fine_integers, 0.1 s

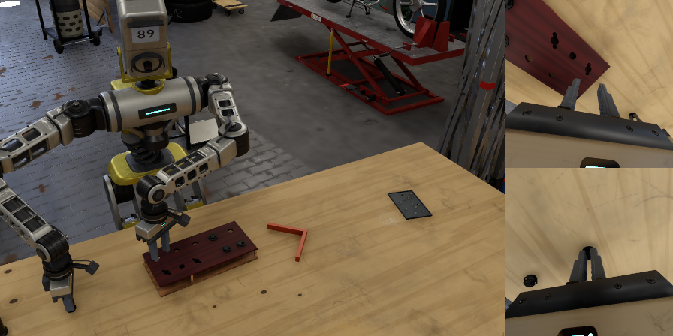R 407 -383 783, 0 0 -100, 98 -20 0, 9. L 428 -127 879, 1 0 -100, 50 -87 1, 34. Base. Camera 1405 -361 1794, -74 39 -55, 47 88 0
40729,-38281,78301,-24322,-19857,46,918,42804,-12667,87927,30302,8121,152,3377,0,0,0

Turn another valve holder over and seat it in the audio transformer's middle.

40787,-38362,79401,-24328,-19858,41,630,42387,-11633,88526,29558,7653,-225,3377,0,5,2
